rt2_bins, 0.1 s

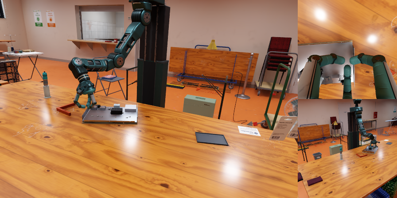R 551 -48 81, 2 -3 -100, -2 -100 3, 14, tips 0 -16 137, 13 8 137, -14 8 136. Base. Camera 1225 714 494, -83 -45 -34, -49 87 5

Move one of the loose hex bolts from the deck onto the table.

0 124 128 127 129 129 102 230 128 128 128 128 128 128 128 128 128 128 128 128
